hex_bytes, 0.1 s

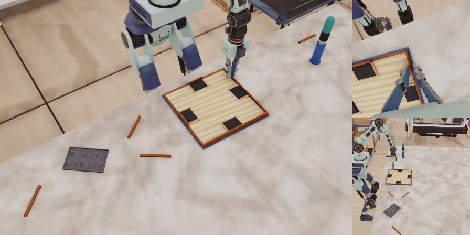R 221 1068 1108, 0 100 0, 86 0 51, 13. Base. Camera 1099, -1 78 63, 100 1 0

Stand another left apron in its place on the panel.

8008007DA800800800E7D800800800
